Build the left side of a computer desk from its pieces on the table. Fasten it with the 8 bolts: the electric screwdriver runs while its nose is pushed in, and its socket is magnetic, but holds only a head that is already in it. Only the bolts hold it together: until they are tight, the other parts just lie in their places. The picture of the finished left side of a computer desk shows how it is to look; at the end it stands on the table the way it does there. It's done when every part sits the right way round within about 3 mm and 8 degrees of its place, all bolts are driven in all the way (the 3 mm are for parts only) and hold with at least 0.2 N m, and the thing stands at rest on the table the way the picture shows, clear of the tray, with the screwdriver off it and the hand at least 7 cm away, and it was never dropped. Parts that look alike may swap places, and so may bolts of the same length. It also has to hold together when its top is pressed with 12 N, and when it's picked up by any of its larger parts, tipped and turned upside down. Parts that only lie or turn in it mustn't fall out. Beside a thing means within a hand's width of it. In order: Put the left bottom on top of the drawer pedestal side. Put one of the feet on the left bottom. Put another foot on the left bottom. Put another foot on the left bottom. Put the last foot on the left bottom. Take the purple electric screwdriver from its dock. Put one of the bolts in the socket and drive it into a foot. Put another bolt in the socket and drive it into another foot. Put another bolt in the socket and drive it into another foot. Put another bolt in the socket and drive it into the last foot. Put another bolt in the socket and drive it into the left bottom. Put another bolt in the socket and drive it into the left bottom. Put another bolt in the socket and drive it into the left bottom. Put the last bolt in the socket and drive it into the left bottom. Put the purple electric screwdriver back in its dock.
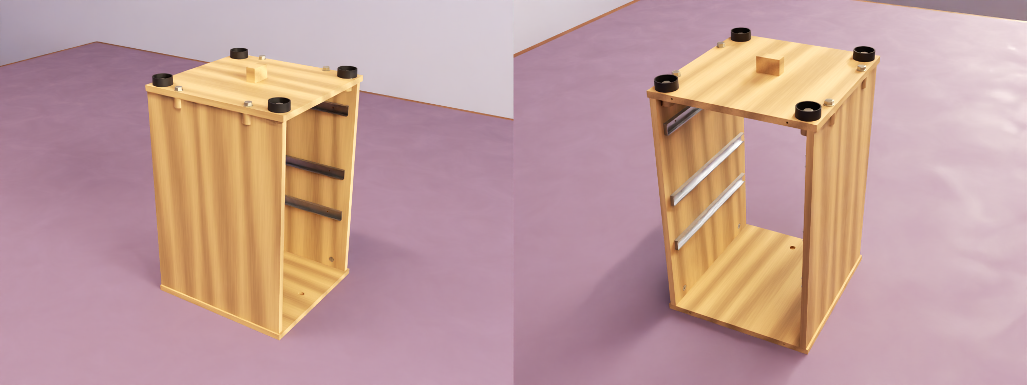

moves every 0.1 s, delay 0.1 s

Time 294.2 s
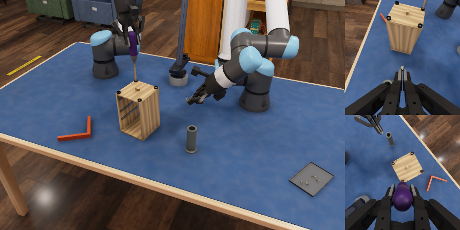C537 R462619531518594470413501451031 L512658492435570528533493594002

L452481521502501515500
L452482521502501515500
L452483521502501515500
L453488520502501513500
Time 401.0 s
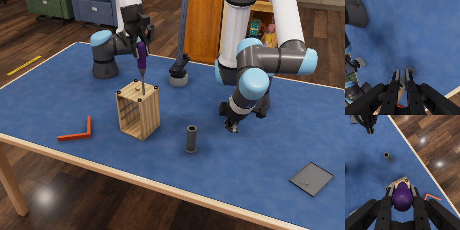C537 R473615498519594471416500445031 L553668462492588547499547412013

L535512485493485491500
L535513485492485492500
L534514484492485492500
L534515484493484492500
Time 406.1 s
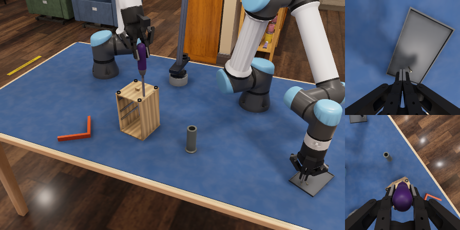C537 R473617498519594471416500445031 L615703434500600500588500452000

hold
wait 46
L500501500
L500502500
L500503500
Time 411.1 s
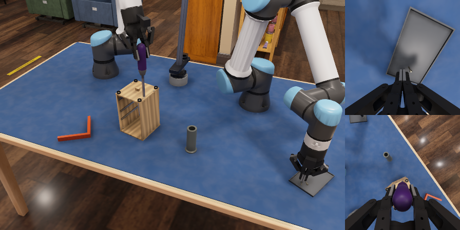C537 R473617498519594471416500445031 L615704434500600500588500452000

L500503500
L500503500
L500503500
L500503500
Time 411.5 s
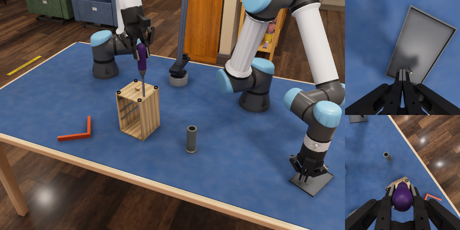C537 R473617498519594471416500445031 L615705434500600500588500452000

L500502500
L500500500
hold
hold
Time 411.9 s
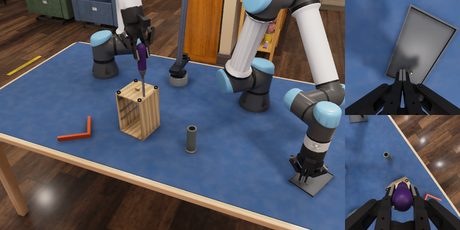C537 R473617498519594471416500445031 L615705434500600500588500452000

hold
hold
hold
hold
L500501500
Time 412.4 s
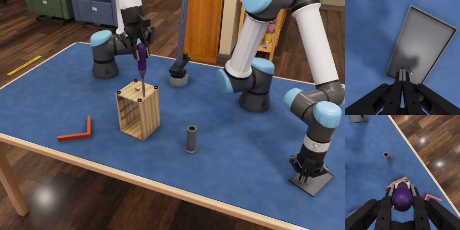C537 R473617498519594471416500445031 L615705434500600500588500452000

L499501501
L500500500
hold
hold
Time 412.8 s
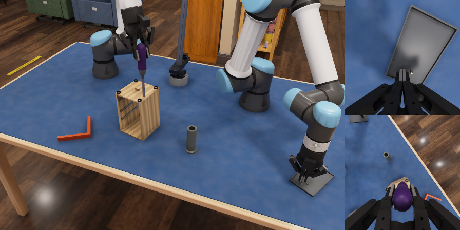C537 R473617498519594471416500445031 L615705434500600500588500452000

hold
hold
hold
hold
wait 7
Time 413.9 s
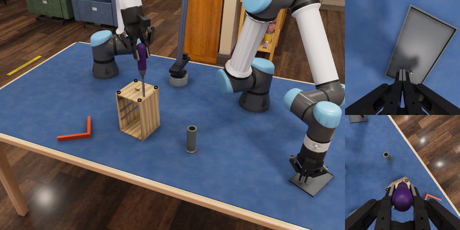C537 R473617498519594471416500445031 L615705434500600500588500452000

hold
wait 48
L500500500500500500507
hold
L500500500500500500514
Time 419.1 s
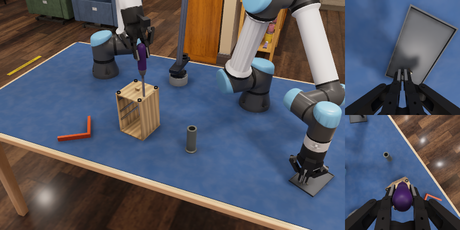C537 R473617498519594471416500445031 L615705434500600500588500452003

L500501500500500500504
L500500500
hold
hold
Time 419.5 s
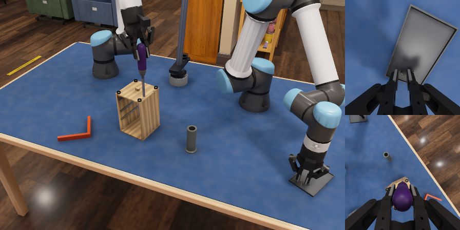C537 R473617498519594471416500445031 L615705434500600500588500452018

hold
hold
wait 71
L500495500499499500500
L500489499498499501504
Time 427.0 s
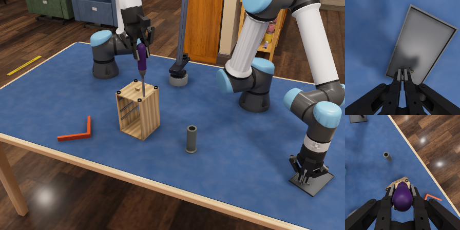C537 R473617498519594471416500445031 L615705434500600500588500453004

L499486498495497502500
L499487498491494503500
L499488497488493504500
L499489496487492505503
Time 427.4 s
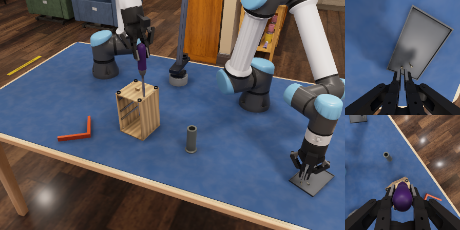C537 R473617498519594471416500445031 L615699433497599490591498459006

L499493496487492506500
L499497497488493506500
L499506498491494505500
L500514498494496503500
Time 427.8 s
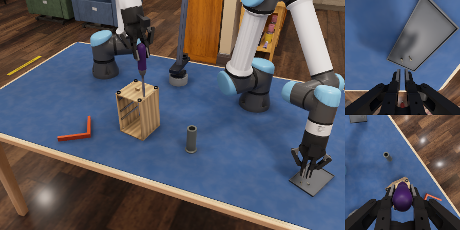C537 R473617498519594471416500445031 L614697432491595471595499469009

L500516499497498501500
L500512499
L499507500
L499505500
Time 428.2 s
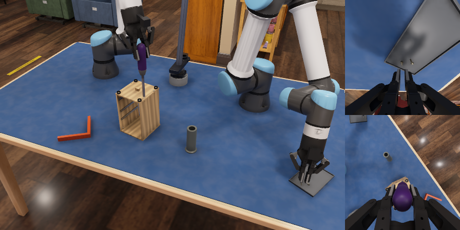C537 R473617498519594471416500445031 L614702431491594467596500472009

L500503500
L500503500
hold
hold
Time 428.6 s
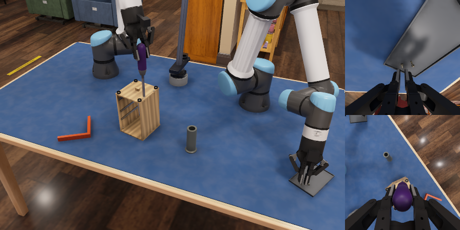C537 R473617498519594471416500445031 L614704431491594467596500472009

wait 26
L500500500500499500500
L500501500500495500500
L500501501500493500500
L500502501
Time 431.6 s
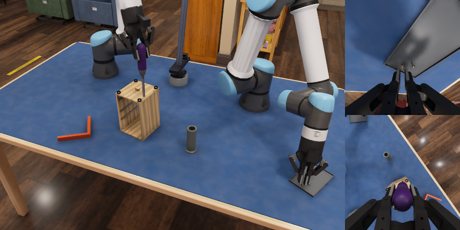C537 R473617498519594471416500445031 L614704431493594467598500478009

L500503500
L500503500500499500500
L500502500
L500503500
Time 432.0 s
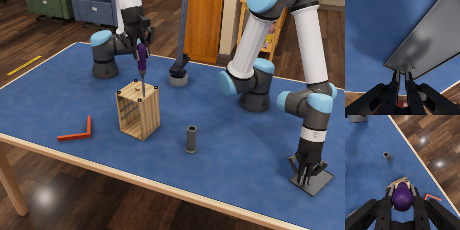C537 R473617498519594471416500445031 L614705431493594467598500480009

L500503500
L500503499
L500503499
L500500500
hold
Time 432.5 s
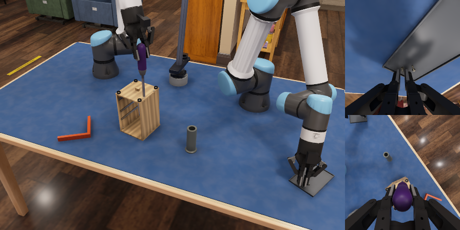C537 R473617498519594471416500445031 L614706431493594467598500479009

hold
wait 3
L500500500500500500495
L500501500500500500495
hold
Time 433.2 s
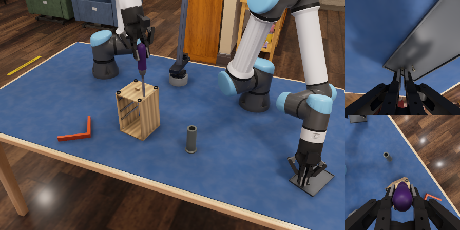C537 R473617498519594471416500445031 L614706431493594466598500479002

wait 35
R500500500 L499494501500500501500
R500501500 L497486502
R500501500 L489478507501496504500
R500501500 L478475514502492508500
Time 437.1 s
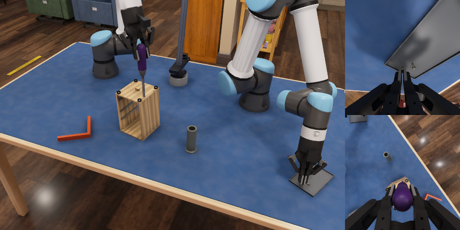C537 R473617498519594471416500445031 L613702432492594466598501480002

R500502500 L469477519502489510500
R500503500 L465483522503488512500
R500503500 L464486522504488512500
R500504500 L463486522505487513500
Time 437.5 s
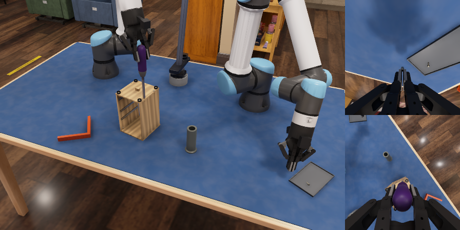C537 R473618497519594471416500445031 L600693441483593468598517497002

L462486522506487513500
L463486523506488512500
R500503500 L463486523506488512500
L464486522506488513500
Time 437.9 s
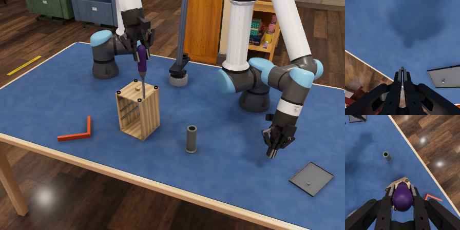C537 R473619497519594471416500445031 L583687451473591470592534518002

L463485522507488513500
R500504500 L462485523507488513500
L462485523508488512500
L463486524508489512500
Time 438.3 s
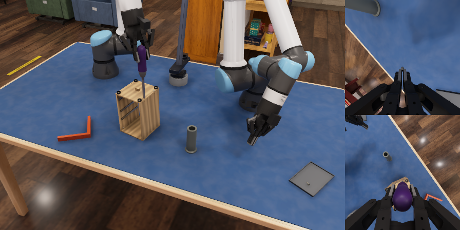C537 R473619498519594471416500445031 L569681459463589472582546536002

L463486524508489512500
R500504500 L462485522509489512500
L462484522509489512500
L463485523509489512500
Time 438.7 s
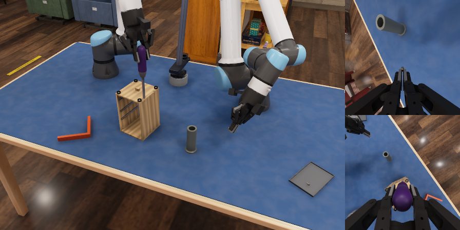C537 R473619498519594471416500445031 L551674470452584476563553557002

L463485523510489512500
L462485523510490512500
L463486522510490512500
L463486522511490512500
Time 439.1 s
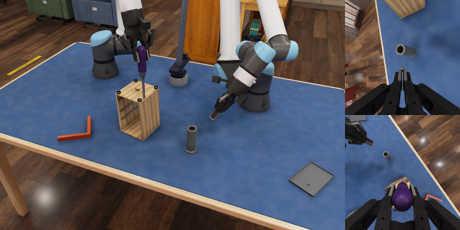C537 R473619498519594471416500445031 L537668480443579478545553572002

L462485523511490511500
L463486523511491511500
L463486522511491512500
L462485522512491512500
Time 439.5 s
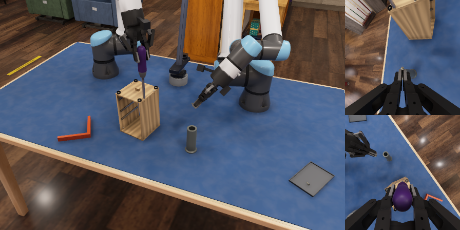C537 R473619498519594471416500445031 L521662489434573481526546585002

L463485522512491511500
L463485522512492511500
L463485523512492511500
L463485523513492511500
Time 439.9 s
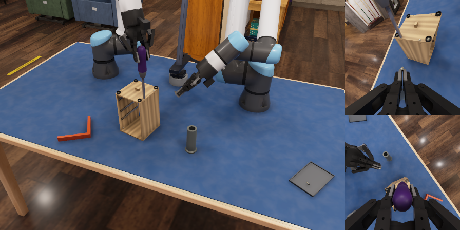C537 R473619498519594471416500445031 L502655500425564484505530595002

L462486522513493511500
L461487522513493511500
L460492519512494510500
L459498514510496508500
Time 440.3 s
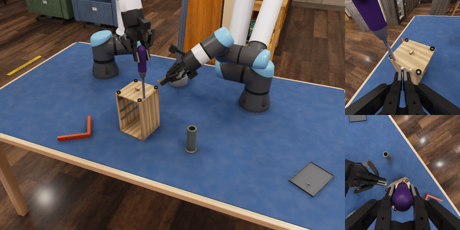C537 R473619498519594471416500445031 L486649510418556486490510599002

L461506508507497506500
L465512503504498504500
L474513500502499503500
L482511499
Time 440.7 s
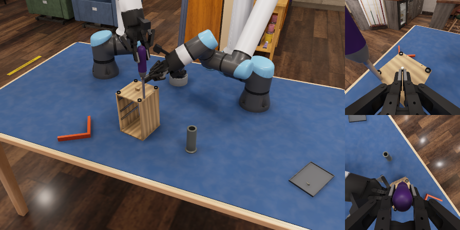C537 R473619498519594471416500445031 L472651513416552488486501599002

L490507498
L494505499
hold
hold
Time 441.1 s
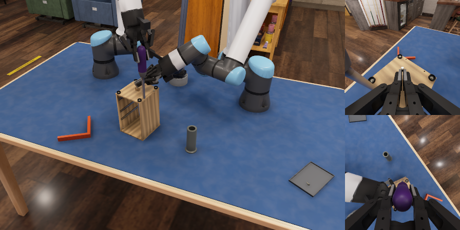C537 R473619498519594471416500445031 L466655513415551488486500599002

hold
hold
hold
hold
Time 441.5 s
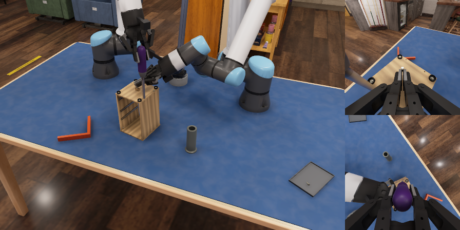C537 R473619498519594471416500445031 L466655513415551488486500599002

hold
hold
hold
hold
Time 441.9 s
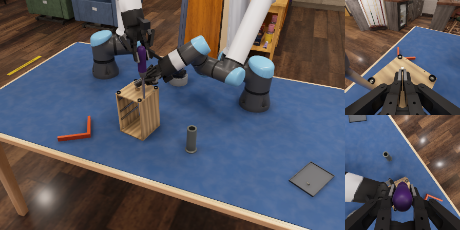C537 R473619498519594471416500445031 L466655513415551488486500599002

hold
hold
hold
hold
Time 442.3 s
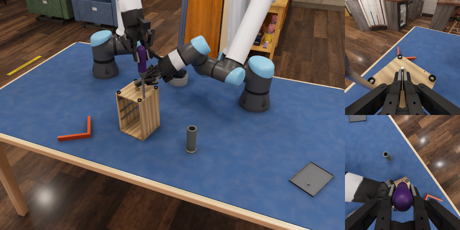C537 R473619498519594471416500445031 L466655513415551488486500599002

hold
hold
hold
hold
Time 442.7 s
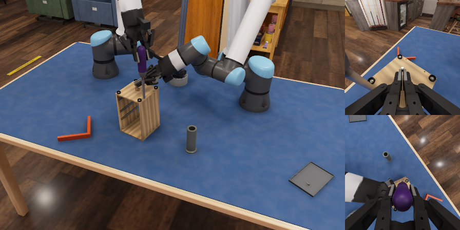C537 R473619498519594471416500445031 L466655513415551488486500599002

hold
hold
hold
hold
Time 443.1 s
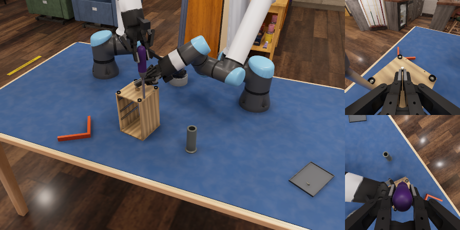C537 R473619498519594471416500445031 L466655513415551488486500599002

hold
hold
R500503500 L500501500
R500505500 L500503500
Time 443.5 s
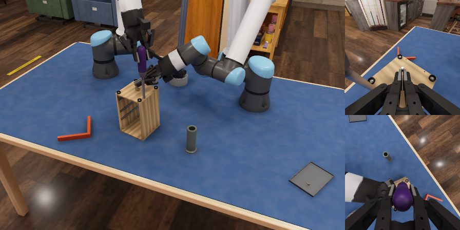C537 R473619498519594471416500445031 L466655513415551488486500599002

L500504500
R500505500 L500505500
L500505500
R500505500 L500508500
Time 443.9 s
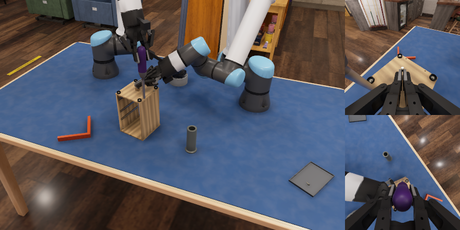C537 R473620498519594471416500445031 L466656513414550488486500599002

L500509500
R500505500
L500508500
R500506500
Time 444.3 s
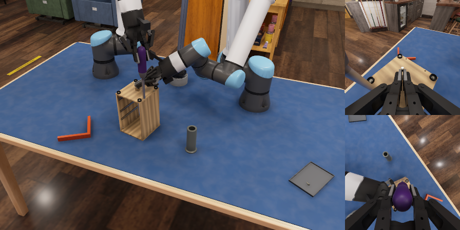C537 R473620498519594471416500445031 L466656513414549488486500599002

hold
hold
hold
hold
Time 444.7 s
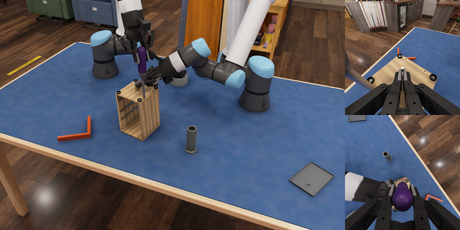C537 R473620498519594471416500445031 L466656513414549488486500599002

hold
R500506500
hold
hold
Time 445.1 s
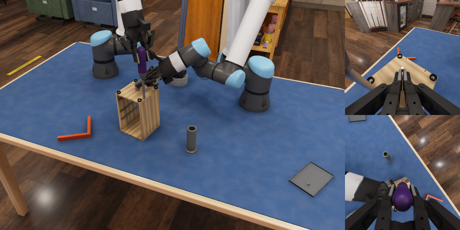C537 R473620498519594471416500445031 L466656513414549488486500599002

hold
hold
R500506500
hold
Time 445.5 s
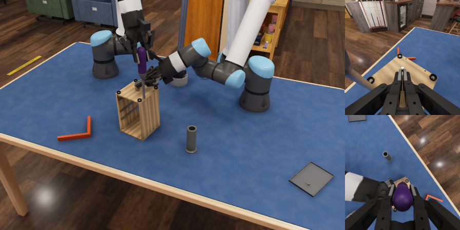C537 R473620498519594471416500445031 L466656513414549488486500599002

hold
hold
hold
R500506500
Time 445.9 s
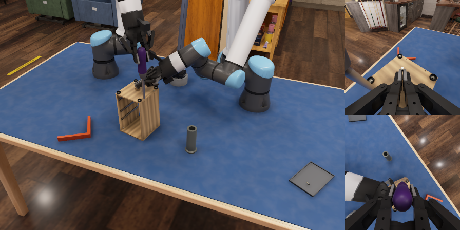C537 R473620498519594471416500445031 L466656513414549488486500599002

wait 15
R500504500
R500498500
R500491500
R500485500
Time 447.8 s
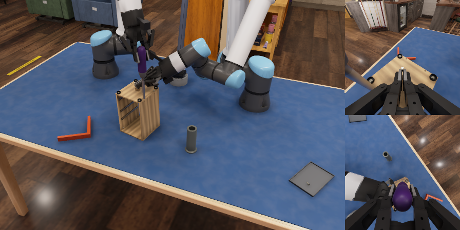C537 R473619498519594471416500445031 L466656513414549488486500599002

R499473501
R497464504500502500500 L500505500
R493465509500504500500 L500503500
R488478516500507500500 L500501500
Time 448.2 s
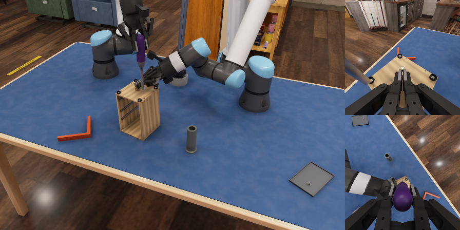C537 R472607499518594470415500447031 L466656513414549488486500599002

R484492522500509500500 L500500500
R483499523500510500500
R486500520500509500500 L500500500
R490501514501506501500
